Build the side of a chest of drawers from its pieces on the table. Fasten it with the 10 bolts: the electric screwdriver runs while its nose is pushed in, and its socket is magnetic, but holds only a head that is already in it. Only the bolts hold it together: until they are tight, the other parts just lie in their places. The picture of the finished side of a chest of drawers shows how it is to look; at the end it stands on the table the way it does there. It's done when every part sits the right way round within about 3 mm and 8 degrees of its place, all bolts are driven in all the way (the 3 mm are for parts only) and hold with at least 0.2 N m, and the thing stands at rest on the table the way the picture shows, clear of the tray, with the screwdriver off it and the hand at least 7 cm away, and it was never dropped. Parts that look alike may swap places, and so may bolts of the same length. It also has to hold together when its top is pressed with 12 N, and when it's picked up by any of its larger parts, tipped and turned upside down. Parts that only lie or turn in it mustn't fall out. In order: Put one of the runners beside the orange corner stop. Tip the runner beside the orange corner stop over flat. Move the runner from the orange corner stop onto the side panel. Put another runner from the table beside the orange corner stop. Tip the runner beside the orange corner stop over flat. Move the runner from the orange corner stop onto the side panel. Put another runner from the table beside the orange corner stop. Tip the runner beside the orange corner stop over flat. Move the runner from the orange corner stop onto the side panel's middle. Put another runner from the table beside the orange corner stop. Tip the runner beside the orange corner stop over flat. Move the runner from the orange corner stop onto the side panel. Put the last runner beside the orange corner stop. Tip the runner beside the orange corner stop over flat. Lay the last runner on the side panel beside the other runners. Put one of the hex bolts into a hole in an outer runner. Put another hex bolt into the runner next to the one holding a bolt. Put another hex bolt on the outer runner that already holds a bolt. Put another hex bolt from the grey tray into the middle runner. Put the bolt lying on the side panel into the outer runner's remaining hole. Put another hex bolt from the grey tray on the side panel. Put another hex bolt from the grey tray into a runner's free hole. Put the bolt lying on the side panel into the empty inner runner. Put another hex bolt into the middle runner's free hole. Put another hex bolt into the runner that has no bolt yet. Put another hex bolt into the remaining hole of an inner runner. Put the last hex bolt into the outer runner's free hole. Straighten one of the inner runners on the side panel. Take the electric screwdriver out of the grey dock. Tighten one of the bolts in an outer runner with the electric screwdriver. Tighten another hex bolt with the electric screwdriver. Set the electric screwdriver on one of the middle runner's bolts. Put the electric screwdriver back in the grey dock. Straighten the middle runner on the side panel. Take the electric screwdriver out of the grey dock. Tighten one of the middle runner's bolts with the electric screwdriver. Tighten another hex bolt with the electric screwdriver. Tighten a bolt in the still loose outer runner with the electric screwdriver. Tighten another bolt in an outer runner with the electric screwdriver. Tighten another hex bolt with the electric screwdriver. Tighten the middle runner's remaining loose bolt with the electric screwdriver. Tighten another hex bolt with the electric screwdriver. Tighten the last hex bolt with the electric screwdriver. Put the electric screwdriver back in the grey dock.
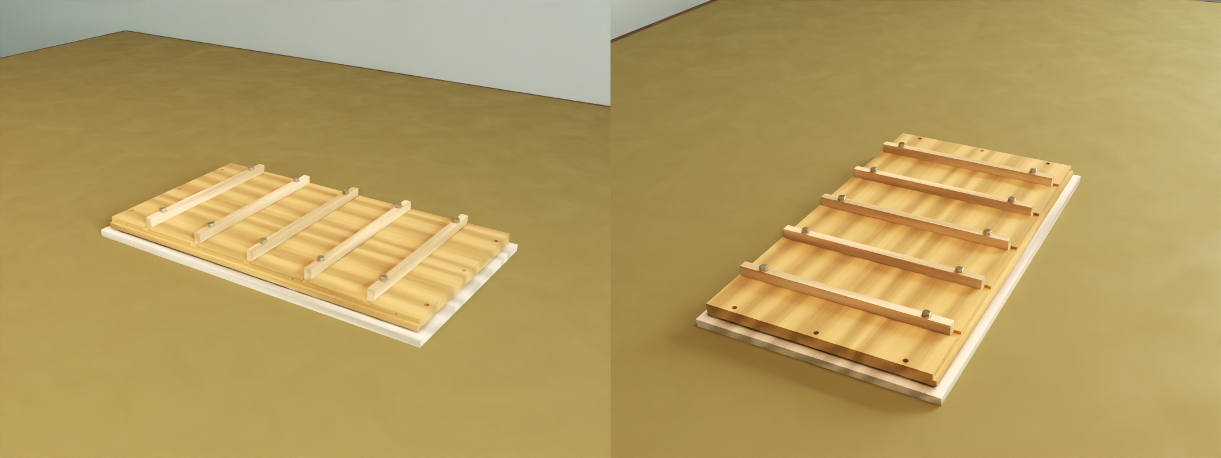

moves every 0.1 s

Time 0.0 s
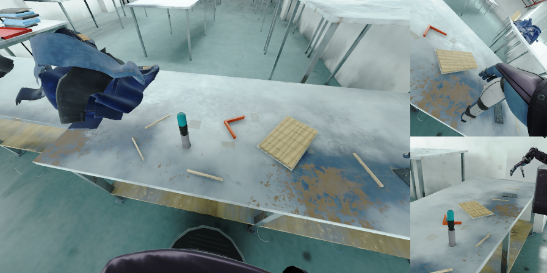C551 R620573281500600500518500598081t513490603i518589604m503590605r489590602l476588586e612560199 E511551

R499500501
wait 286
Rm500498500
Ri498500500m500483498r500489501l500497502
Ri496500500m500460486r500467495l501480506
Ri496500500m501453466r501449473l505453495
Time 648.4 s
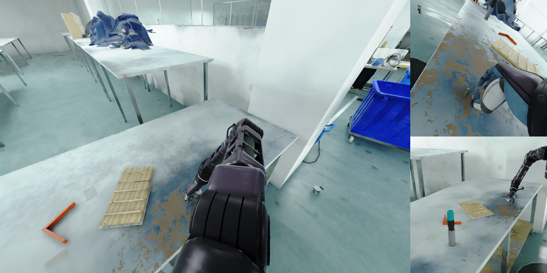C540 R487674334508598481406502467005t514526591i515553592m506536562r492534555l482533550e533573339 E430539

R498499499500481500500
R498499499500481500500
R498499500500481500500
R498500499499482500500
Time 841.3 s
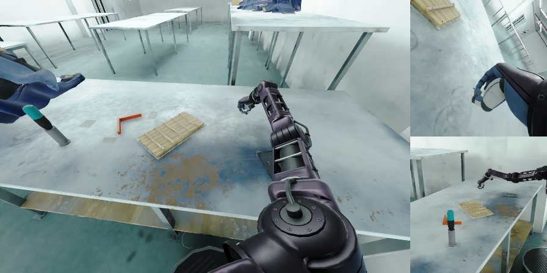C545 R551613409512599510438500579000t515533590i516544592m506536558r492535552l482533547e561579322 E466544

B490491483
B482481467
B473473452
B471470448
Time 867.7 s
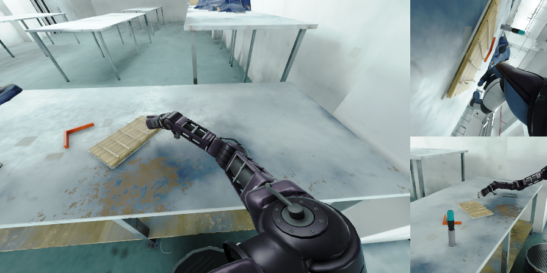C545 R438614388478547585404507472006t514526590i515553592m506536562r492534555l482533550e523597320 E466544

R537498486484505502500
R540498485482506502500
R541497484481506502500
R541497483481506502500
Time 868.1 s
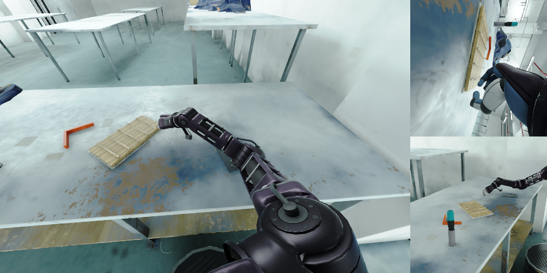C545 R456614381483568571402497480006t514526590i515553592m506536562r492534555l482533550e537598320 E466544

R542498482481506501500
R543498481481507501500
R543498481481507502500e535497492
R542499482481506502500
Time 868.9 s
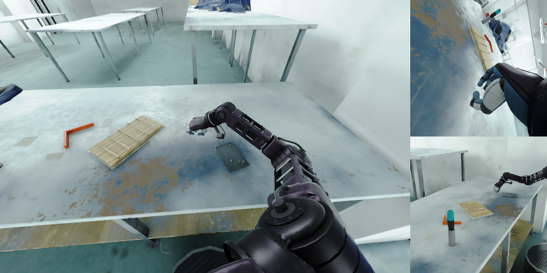C545 R492615367489595529401487504006t514526590i515553592m506536562r492534555l482533550e566593313 E466544

R543500485481506502500
R545499485481506501500
R544499485481506501500
R542499485480507502500
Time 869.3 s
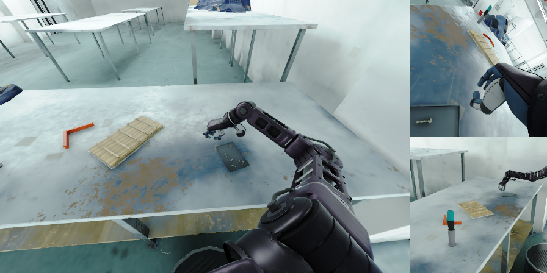C545 R510615360488599504402487516006t514526590i515553592m506536562r492534555l482533550e580586308 E466544

R539501486482506502500
R536503488484505502500
R530507490488504501500
R523512492491503500500
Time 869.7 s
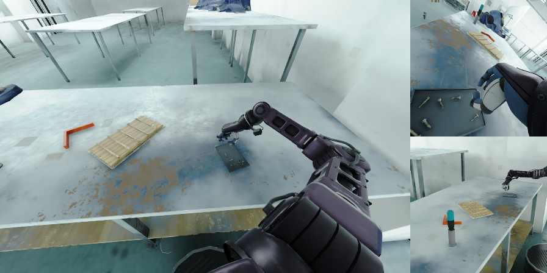C545 R524617354485598485404489525006t514526590i515553592m506536562r492534555l482533550e588580302 E466544

R513515495494502500500
R505516497
R501515498
R500513498
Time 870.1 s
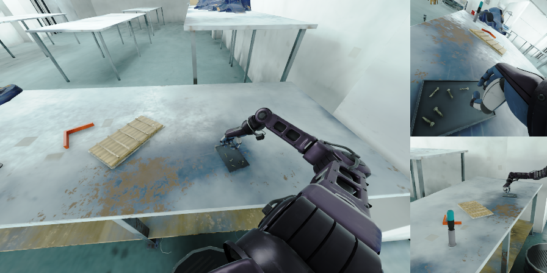C545 R527623353485597481404490527006t514526590i515553592m506536562r492534555l482533550e588583300 E466544

R499507499
R499503499
hold
hold
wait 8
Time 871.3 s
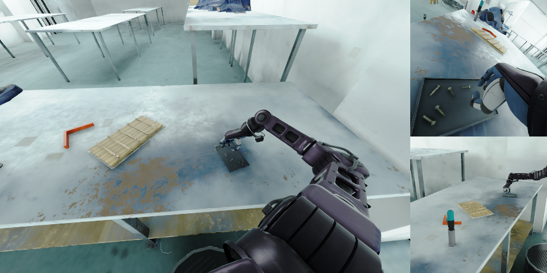C545 R526625353485597481404490527006t514526590i515553592m506536562r492534555l482533550e588584299 E466544

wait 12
R498500498
R497502496
R496504493
R495505490
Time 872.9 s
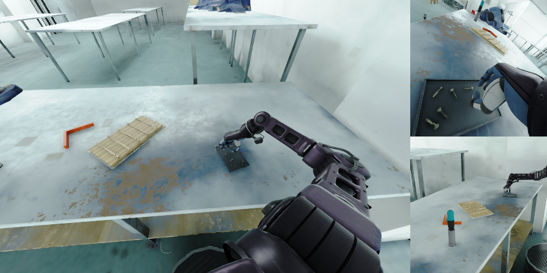C545 R526626352485597481404490527006t514526590i515553592m506536562r492534555l482533550e589584299 E466544

R494506490
R494507492
R496506495
R498506497
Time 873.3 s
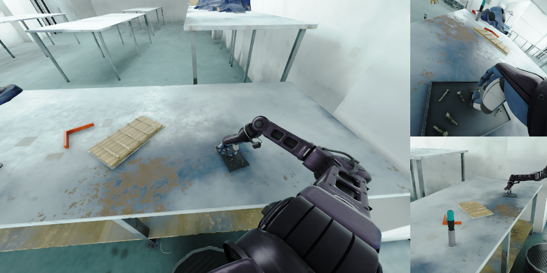C545 R524629349485597481404490527006t514526590i515553592m506536562r492534555l482533550e589586297 E466544

R499505498
R499504499
R499502500
R499501500
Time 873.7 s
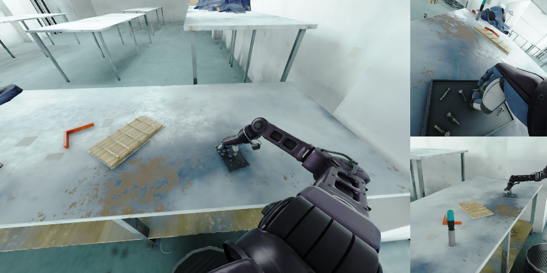C545 R524630348485597481404490527006t515526590i515553592m506536562r492534555l482533550e589586297 E466544

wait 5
Rt499502501i500497500
Rt500505501i501495500
Rt500505500i501495500
Ri501495500
Rt500502500i501495500
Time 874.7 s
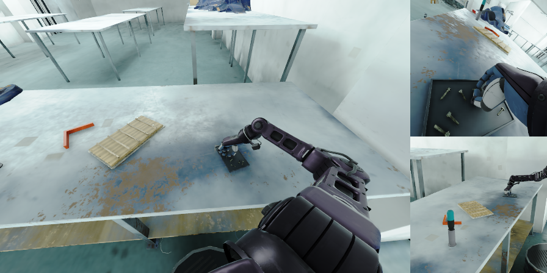C545 R524630348485597481404490527000t515531590i516547592m506536562r492534555l482533550e589587297 E466544

Ri500495499
Rt500503500
hold
R499501500t500500499l500500499
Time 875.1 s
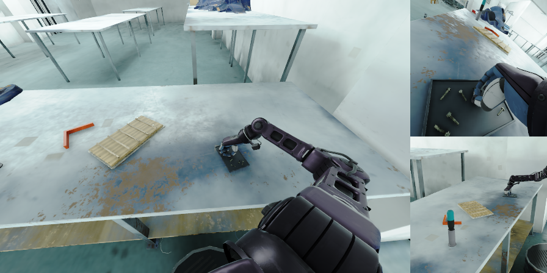C545 R524630348485597481404490527000t515533590i516544592m506536562r492534555l482533550e589587297 E466544

Rt500501499i500498499m500500498r500500498l500500498
Rm500500497
Ri501497499r500500497l500500498
Rm500500498l500500498
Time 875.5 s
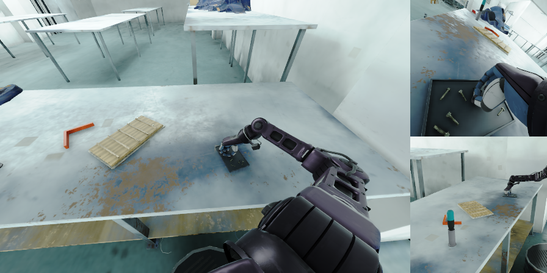C545 R523630349485597481404490527000t515532590i516543591m506536560r492534553l482533548e589587297 E466544

Rm500500498r500501498
Ri500498499
hold
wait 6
Re492521495
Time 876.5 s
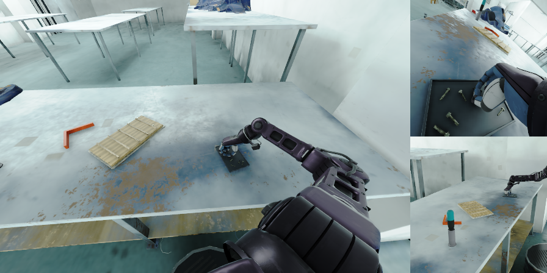C545 R524630349485597481404490527000t515532590i516543591m506536558r492535551l482533547e589587297 E466544

R500498499
R499494499e500500500
R499486500e506483505
R498480499i500499499
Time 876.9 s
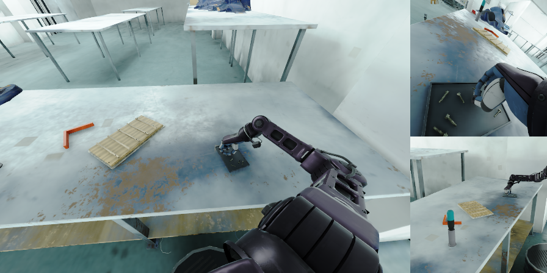C545 R523627349485597481404490527000t515532590i516543592m506536558r492535551l482533547e588588296 E466544

R499475499
R499472498m500500501
R499473499r500500501
R500479499e503487503
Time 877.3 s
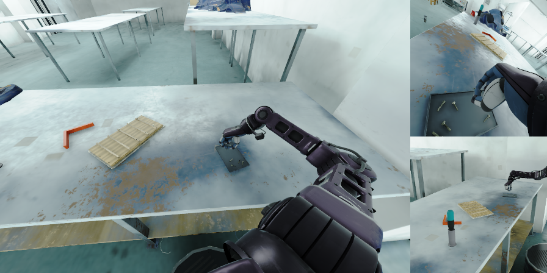C545 R523616348485597481404490527000t515532590i516543591m506536558r492535552l482533547e590583298 E466544

R500487500
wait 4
Rl501500501
hold
hold
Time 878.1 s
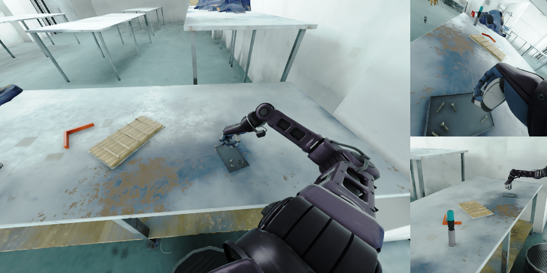C545 R523614348485597481404490527000t515532590i516543591m506536559r492535552l482533547e591581298 E466544

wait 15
R498500500i500499500
R490499502503499499500t500501500
R481499505507499498500m499500501
R470498508511499497500
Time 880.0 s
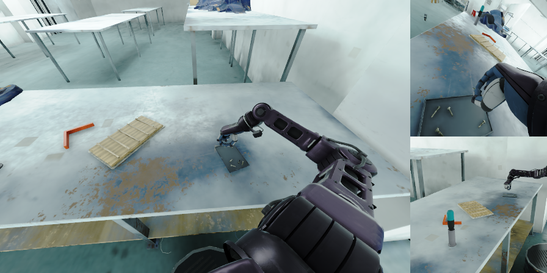C545 R521614349486598484404490526000t515532590i516544592m506536559r492535552l483533548e589580300 E466544

R463498510514498497500t500500499r500500501
R458499513516498496500
R455499514517498496500t500501500m500500501l500500501
R452498514518498496500
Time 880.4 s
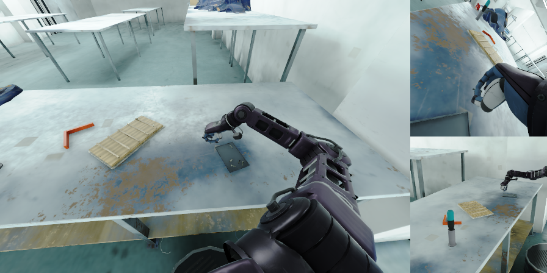C545 R504614355492600506403491521000t515532590i516543592m505536559r492535553l483533548e581584308 E466544

R451498514519498496500
R451498514519498496500r500499500
R450499514519498496500
R450500514519498496500
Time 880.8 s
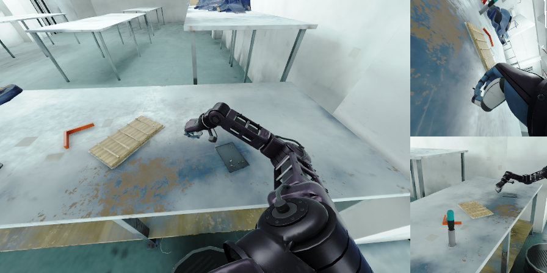C545 R484613362498595531401492515000t515533590i516543592m505536560r492534554l482533548e564592315 E466544

R451501514519497495500
R452501514519497495500
R453500514518498495500
R452500512518498496500
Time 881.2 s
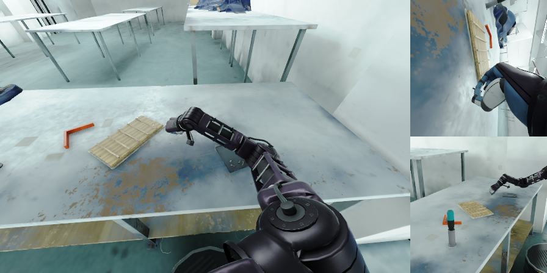C545 R465613369502584554401496510000t515533590i516543592m505536560r492534554l482533548e545597320 E466544

R451499511519498496500
R450499511519498496500
R450499512519497495500i500498499
R452500512518497495500
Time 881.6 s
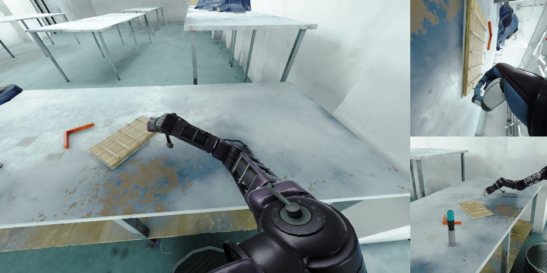C545 R444612375505567574400500506000t515533590i516543592m505536560r492534554l482533548e526598320 E466544

R455501511518498496500
R460503509516498497500
R467504507513498497500
R476506505509499498500
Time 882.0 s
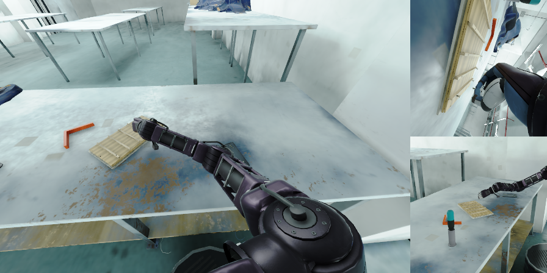C545 R428613380506548587400505504000t515533590i516543592m505536560r492534554l482533548e510597317 E466544

R484506503506499498500
R492505501504499499500
hold
R500500499
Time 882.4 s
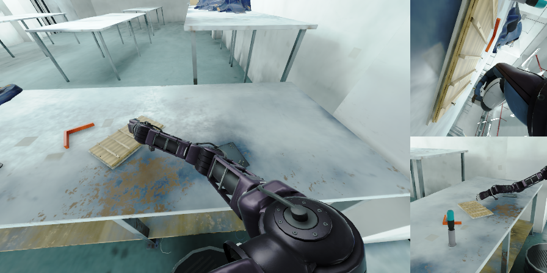C545 R424614382506543590400506503000t515533590i516543592m505536560r492534554l482533548e505597316 E466544

hold
hold
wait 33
R500502499
R501506499501500501500
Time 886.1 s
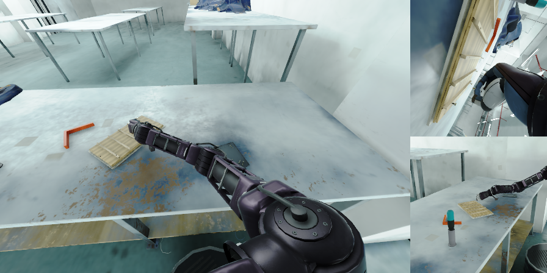C545 R424615382505543590400506503000t515533590i516543592m505536560r492534554l482533548e505597316 E466544

R501510499
R501511499502500501500
R500510499
R500508499501500501500
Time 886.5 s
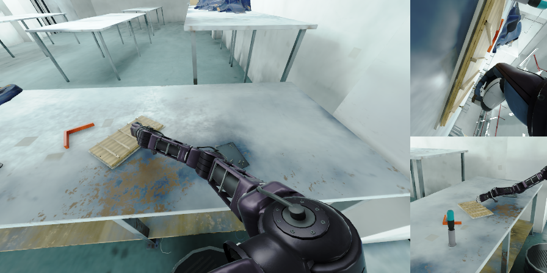C545 R424620382505541591400504503000t515533590i516543592m505536560r492534554l482533548e506599314 E466544

R500506499
R500504499
R500502499
Ri500499500
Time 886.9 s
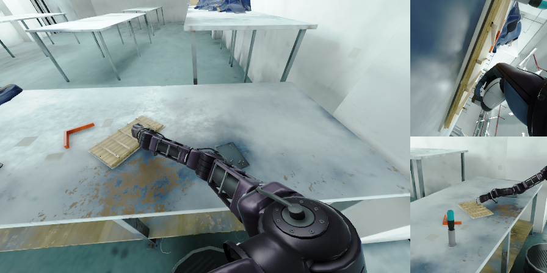C545 R424622382505541591400504503000t515533590i516543592m505536560r492534554l482533548e506600313 E466544

hold
hold
Ri500499499
hold
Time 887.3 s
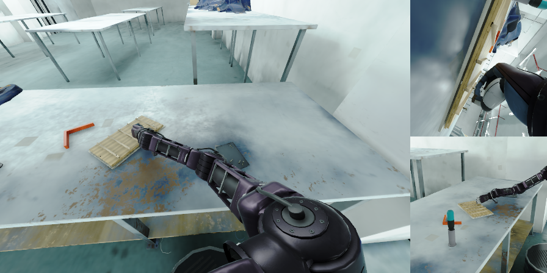C545 R424622382505541591400504503000t515533590i516543592m505536560r492534554l482533548e506600313 E466544

hold
hold
hold
hold
hold
hold
hold
hold
hold
R499499498
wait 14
R499500499
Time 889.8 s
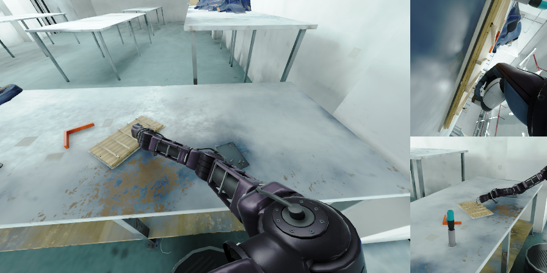C545 R424622382505541591400504503000t515533590i516543592m505536560r492534554l482533548e505600313 E466544

R500501498
R500502498
hold
hold
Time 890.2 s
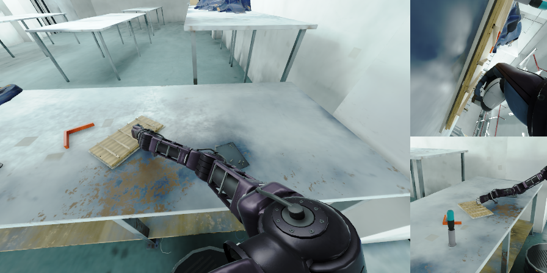C545 R424622382505541591400504503000t515533590i516543592m505536560r492534554l482533548e505600313 E466544

hold
hold
hold
hold
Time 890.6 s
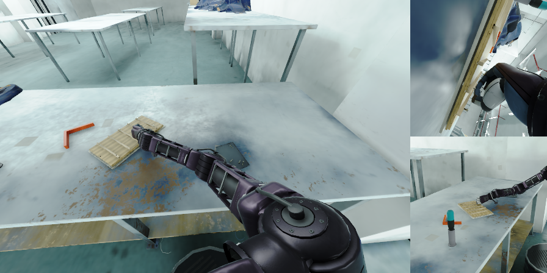C545 R424622382505541591400504503000t515533591i516543592m505536560r492534554l482533549e505600313 E466544

hold
hold
hold
hold
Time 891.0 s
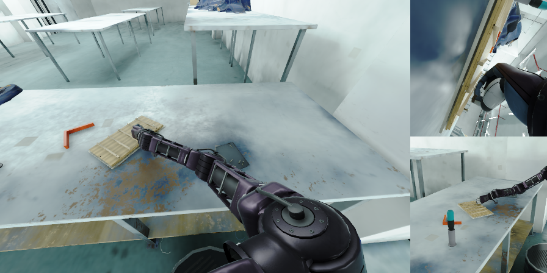C545 R424622382505541591400504503000t515533591i516542591m505536560r492534554l482533549e505600313 E466544

hold
hold
hold
hold
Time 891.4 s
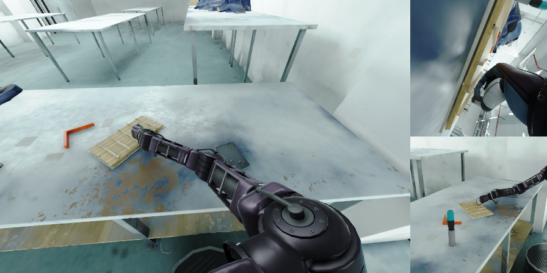C545 R424622382505541591400504503000t515533591i516542591m505536560r492534554l482533549e505600313 E466544

hold
hold
hold
hold
